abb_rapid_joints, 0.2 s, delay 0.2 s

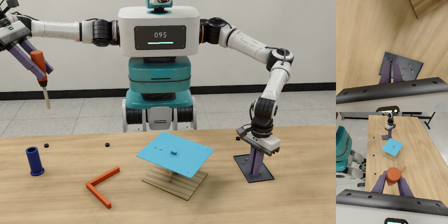R joints 125 77 -99 82 -48 99 122, 433 -376 1133, 17 62 -76, 97 -26 0, 37. L joints 75 45 -86 77 -99 81 -26, 537 304 775, 0 0 -100, -85 -52 0, 7. Torso joints 321. Base. Camera 1356 -65 1503, -87 7 -50, 8 100 0
T_ROB_R: MoveAbsJ [125.4,77.4,-98.5,81.8,-48.1,98.7,121.9], vmax, fine, tool0;
T_ROB_R: g_MoveTo 37.4;
T_ROB_L: MoveAbsJ [74.6,44.8,-86.2,76.8,-99.2,80.5,-26.1], vmax, fine, tool0;
T_ROB_L: g_MoveTo 7.0;
Set_torso [321.5];
Set_base [0.0,0.0,0.0];

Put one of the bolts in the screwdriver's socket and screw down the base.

T_ROB_R: MoveAbsJ [125.4,77.2,-98.4,81.8,-48.0,98.7,122.1], vmax, fine, tool0;
T_ROB_R: g_MoveTo 27.8;
T_ROB_L: MoveAbsJ [74.5,44.8,-86.3,76.8,-99.2,80.3,-26.1], vmax, fine, tool0;
T_ROB_L: g_MoveTo 0.0;
